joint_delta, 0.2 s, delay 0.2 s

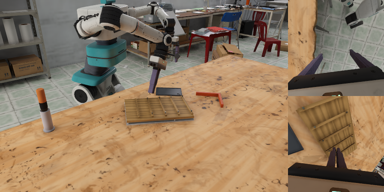R joints 112 36 -127 100 -84 89 64, 439 -304 87, -11 -43 -90, -9 -90 44, 6. L joints 105 68 -115 122 -91 78 -50, 376 299 63, 0 0 -100, -97 23 0, 116. Torso joints 293. Base. Camera 751 -1279 580, -30 84 -45, 94 34 0

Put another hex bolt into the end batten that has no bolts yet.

R457571500310562574040494 L499499499499500500500500 B500500500
